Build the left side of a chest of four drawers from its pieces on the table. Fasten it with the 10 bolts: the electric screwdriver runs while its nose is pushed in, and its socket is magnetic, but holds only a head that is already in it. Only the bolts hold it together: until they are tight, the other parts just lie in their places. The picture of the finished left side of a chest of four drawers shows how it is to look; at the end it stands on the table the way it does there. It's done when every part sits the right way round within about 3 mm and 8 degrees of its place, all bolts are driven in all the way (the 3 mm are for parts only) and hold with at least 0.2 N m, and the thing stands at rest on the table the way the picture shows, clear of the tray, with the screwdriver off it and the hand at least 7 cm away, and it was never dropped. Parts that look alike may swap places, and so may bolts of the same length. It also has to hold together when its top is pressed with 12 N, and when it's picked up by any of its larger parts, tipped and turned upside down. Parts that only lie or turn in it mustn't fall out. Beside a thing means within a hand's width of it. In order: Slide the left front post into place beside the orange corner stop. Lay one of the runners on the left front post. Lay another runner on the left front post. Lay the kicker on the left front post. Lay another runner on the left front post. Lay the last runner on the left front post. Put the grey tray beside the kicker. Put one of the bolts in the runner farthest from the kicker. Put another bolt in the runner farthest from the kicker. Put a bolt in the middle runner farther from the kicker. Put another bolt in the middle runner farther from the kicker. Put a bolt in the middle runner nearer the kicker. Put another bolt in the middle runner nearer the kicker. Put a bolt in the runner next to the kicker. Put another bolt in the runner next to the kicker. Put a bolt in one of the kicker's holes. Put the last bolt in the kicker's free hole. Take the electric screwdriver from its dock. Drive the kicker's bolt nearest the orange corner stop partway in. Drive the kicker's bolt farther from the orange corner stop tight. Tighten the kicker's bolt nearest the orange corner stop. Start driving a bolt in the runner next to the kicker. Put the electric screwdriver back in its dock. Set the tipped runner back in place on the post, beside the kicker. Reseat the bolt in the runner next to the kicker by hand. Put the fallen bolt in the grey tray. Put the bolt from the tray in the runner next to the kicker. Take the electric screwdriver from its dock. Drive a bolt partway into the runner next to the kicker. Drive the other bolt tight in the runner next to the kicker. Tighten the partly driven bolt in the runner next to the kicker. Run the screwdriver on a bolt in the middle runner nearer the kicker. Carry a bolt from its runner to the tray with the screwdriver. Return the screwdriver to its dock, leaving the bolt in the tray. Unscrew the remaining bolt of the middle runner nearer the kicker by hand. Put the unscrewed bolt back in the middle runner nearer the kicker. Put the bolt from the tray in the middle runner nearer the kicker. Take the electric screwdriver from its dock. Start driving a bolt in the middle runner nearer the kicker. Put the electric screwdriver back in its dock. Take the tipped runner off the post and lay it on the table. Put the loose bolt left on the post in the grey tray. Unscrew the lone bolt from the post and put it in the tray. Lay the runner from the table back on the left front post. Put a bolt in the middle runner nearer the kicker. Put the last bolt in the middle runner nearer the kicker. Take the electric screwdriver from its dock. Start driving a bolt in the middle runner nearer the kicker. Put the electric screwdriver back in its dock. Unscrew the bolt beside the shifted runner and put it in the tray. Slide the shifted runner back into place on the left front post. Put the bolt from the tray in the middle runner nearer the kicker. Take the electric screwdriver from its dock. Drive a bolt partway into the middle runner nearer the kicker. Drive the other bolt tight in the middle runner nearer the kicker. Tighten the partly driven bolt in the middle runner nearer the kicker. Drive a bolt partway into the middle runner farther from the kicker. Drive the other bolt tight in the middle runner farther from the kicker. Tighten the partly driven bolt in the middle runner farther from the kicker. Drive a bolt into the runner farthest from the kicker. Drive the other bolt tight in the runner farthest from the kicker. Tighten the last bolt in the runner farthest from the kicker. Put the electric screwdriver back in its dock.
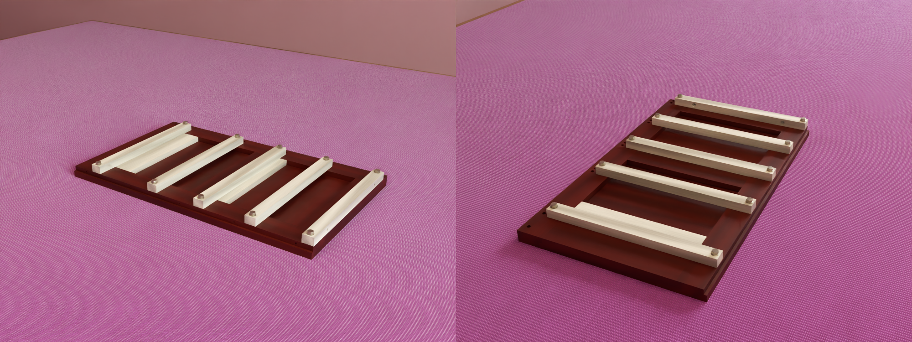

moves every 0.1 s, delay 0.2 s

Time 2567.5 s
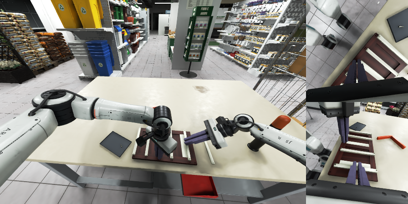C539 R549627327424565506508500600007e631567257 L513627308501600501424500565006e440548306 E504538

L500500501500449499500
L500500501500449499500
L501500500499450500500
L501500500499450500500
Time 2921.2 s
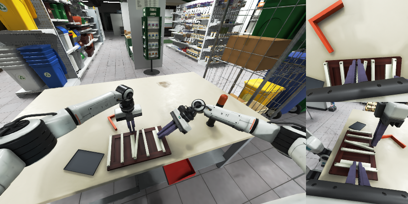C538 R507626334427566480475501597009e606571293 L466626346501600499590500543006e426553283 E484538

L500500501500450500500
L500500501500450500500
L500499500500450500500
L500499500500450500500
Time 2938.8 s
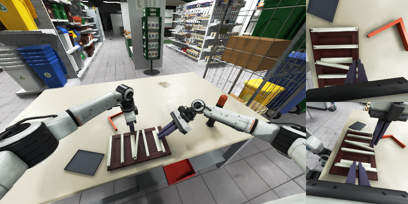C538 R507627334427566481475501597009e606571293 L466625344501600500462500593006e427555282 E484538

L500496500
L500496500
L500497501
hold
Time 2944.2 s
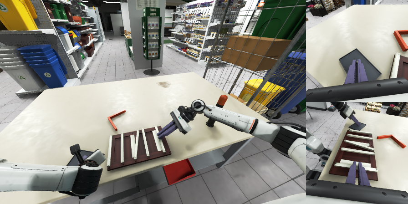C538 R507627334427566480475501597009e606571293 L414628305443568546562499579006e388550263 E484538

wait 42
L500501501499500500514
L500501501499500500507
hold
hold
hold
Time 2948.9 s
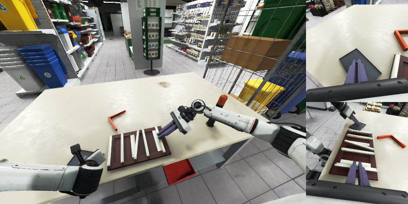C538 R507627334427566481475501597009e606571293 L414628305443568546562499579006e388550263 E484538

hold
R501503499500500499520
R500498499
R500490499501499499500
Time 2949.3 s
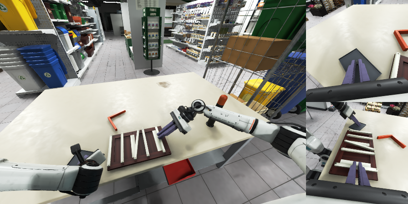C538 R507627334427566481475501597009e606571293 L414628306443568546562499579013e388550263 E484538

R496486499504496498500 L500500500
R492489498508493495500 L500498499
R489494496511490493500 L500496500
R487497497512488493500 L500494500e500494501
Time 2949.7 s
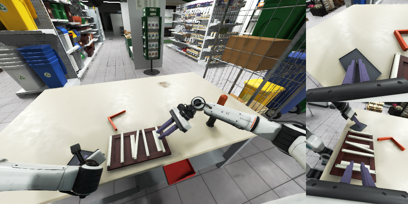C538 R506623334430569481471497596029e606569293 L414628305443568546562499579013e388550263 E484538

R487499497512487493500 L500493500
R487500496512487492500 L501492500
R488500496512487492500 L500490500
R487500496512487492500 L500489500
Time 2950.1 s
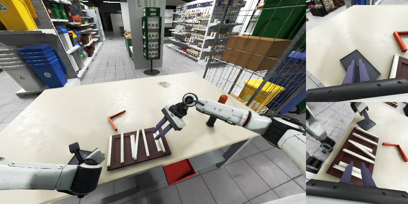C538 R500622332442579482453485587029e601568299 L414626305443568546562499578013e388548263 E484538

R487499497511486492500 L500492500
R488499496510486492500 L500496500
R488500497509486491500
R488500497509485491500
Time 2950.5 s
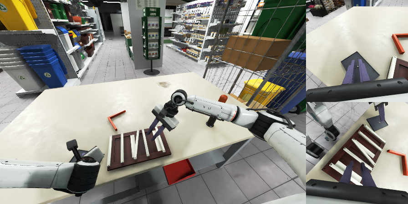C538 R495621331455588486434478572029e593566305 L414622305443568546562499578013e387546263 E484538

R488500497509485491500
R488500497508485491500
R488500497507485491500
R488501496506484491500
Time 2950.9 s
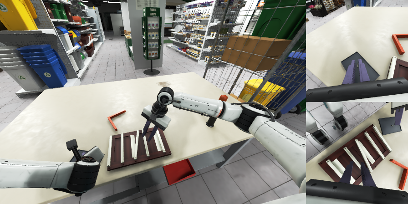C538 R490621330470595490417480552029e582564310 L414622305443568546562499579013e387546263 E484538

R488501496506484491500
R487499496505484491500
R487499497505484490500
R488500497505484490500
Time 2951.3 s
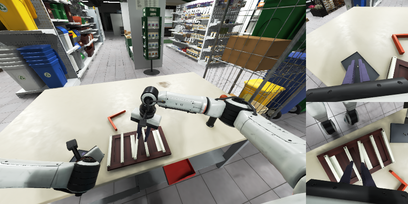C538 R484621328486599494405488529029e569560315 L414622305443568546562499579013e387546263 E484538

R489502497504485491500
R491505497503488493500
R494509498502492495500
R497513500501496498500
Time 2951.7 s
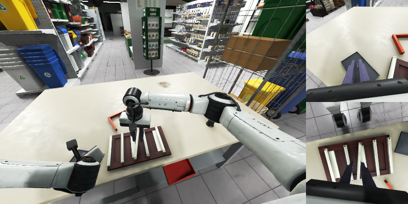C538 R479622327501600498400501506029e554557316 L414622305443568546562499579013e387546263 E484538

R499511500
R500506500500500500500
hold
hold
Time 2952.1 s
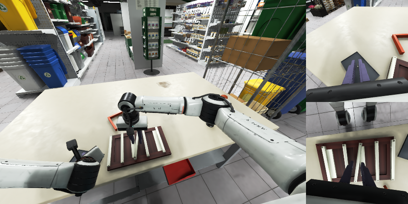C538 R478626327504600500400504500029e550558316 L414622305443568546562499579013e387546263 E484538

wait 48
R499502501500499501500
R498506502500498503500
R498508502
R499509501500499501500
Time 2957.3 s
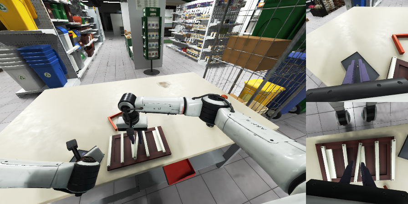C538 R477627327504600500400504500029e550558316 L414622305443568546562499579013e387546263 E484538

R499507499
R500504499
hold
R500500500500500501472
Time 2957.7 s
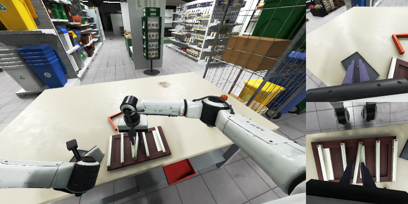C538 R477630327502600500400502498029e550560315 L414622305443568546562499579013e387546263 E484538

hold
hold
hold
hold
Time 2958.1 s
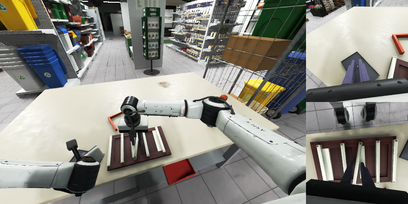C538 R477630327501600500400501498014e551560315 L414622305443568546562499579013e387546263 E484538

hold
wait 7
R500499500
R500497500
R500495500
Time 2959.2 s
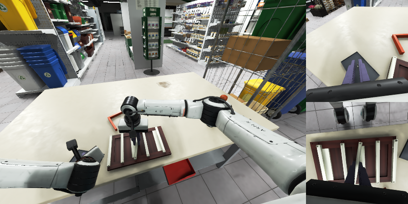C538 R477630327501600500400501498012e551560315 L414622305443568546562499579013e387546263 E484538

R499496500500498500500
R498497500500496500500
R496498499500493499500
R495499499500491499500
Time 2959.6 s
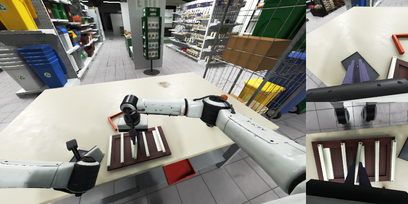C538 R477629327501600500400501496012e551559316 L414622305443568546562499579013e387546263 E484538

R494500499500491500500
R494500499500491501500
R495500499500492500500
R496500499500495500500
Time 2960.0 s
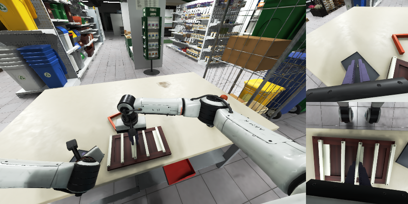C538 R474628327501600500401501483012e548558315 L414622305443568546562499579013e387546263 E484538

hold
R500500500500499500500
R500500500
hold
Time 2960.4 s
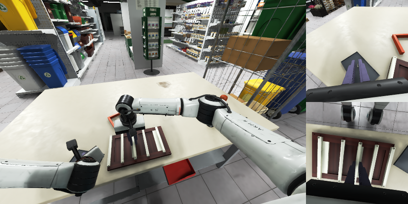C538 R473628327501600500403501477012e547558315 L414622305443568546562499579013e387546263 E484538

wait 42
R500502500
R499503500501500501500
R499503500
R500503501
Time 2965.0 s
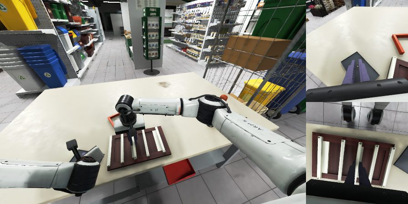C538 R473629327501600500403501477012e547558315 L414622305443568546562499579013e387546263 E484538

hold
R500501500
R500501499
hold
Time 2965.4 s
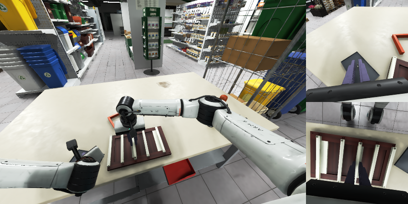C538 R473630327500600500403501477012e547559315 L414622305443568546562499579013e387546263 E484538

R501501500
hold
R500501500
R499501500
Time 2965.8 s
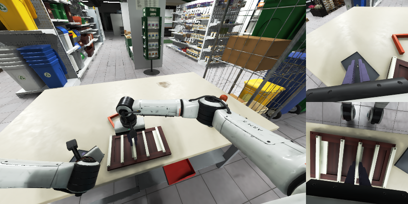C538 R473630327501600500403501477012e547559315 L414622305443568546562499579013e387546263 E484538

R499502500
R500503500500500500500
hold
hold
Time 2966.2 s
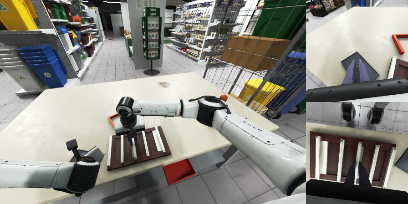C538 R473630327501600500403501477012e547559315 L414622305443568546562499579013e387546263 E484538

hold
hold
hold
hold
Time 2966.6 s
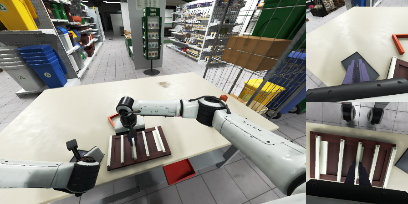C538 R473630327501600500403501477012e547559315 L414622305443568546562499579013e387546263 E484538

hold
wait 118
E502500
E518500
E545500
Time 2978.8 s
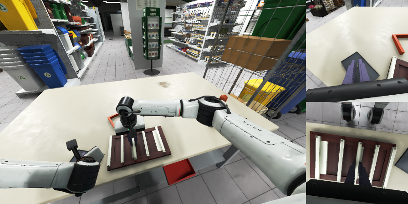C538 R473630327501600500403501477012e547559315 L414622305443568546562499579013e387546263 E484538

E569500
E575500
E557500
hold
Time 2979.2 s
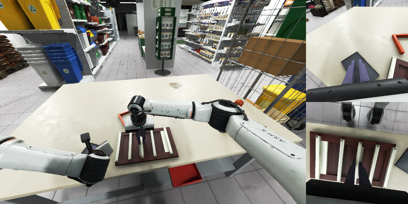C539 R487633327501600500401501485012e560562309 L427625310447568550568499573013e396549270 E493538

hold
hold
hold
hold
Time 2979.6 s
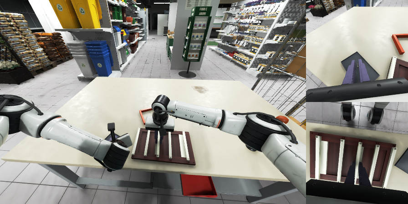C538 R508630327501600500400501510012e574558292 L445621326461568562584499554013e406545295 E504538

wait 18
R500502500
R500500500500500500514
hold
hold
hold
hold
hold
L500500500500500500503
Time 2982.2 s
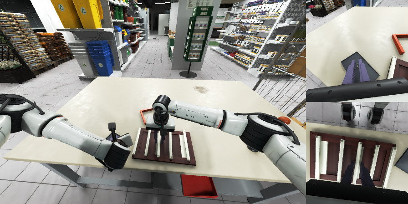C538 R508630327501600500401501511026e575558291 L446621327462568562585499553013e406545296 E504538

R500494500 L500500500499502501500
R500485500500500500483 L499500500498504503500
R500481500500503502500 L499499500496507506500
R499482500500508504500 L500498500494510509495
R499488500499513507500 L501498500493512511500
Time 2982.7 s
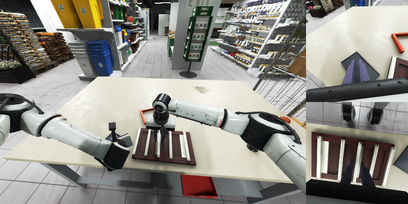C538 R508627327501600500401501511026e575557291 L446621327462568563586502551016e406544295 E504538

R499495500499515508500 L500499500492513511500
R499499500498516509500 L500499500492513511500e505486503
R499499500498517509500 L500498500492512512500
R499499500498517509500 L500498500492512512500
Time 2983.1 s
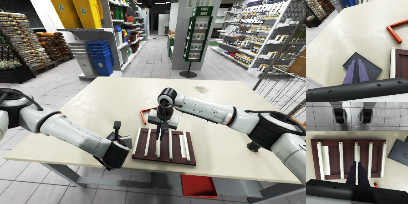C538 R508621327492600500404492527007e580557290 L446620327463569562592519534011e407541296 E504538

R499499500498516510500 L500499500492513511500
R499499500497516510500 L500499500492513511500
R499499500496516509500 L500498501492513511500
R499499501496516509500 L500498501492513511500
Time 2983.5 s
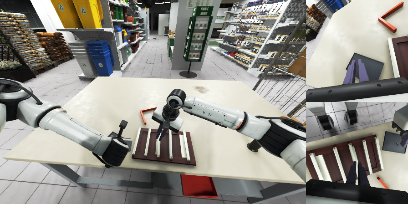C538 R508621327478597501416480551007e587560287 L447620328462570561591539512011e409535297 E504538

R499500501495516510500 L499498500493513511500
R499500500494515510500 L500499500493513511500
R499500499494515509500 L500499500492513511500
R499500500494515509500 L500499500492513511500
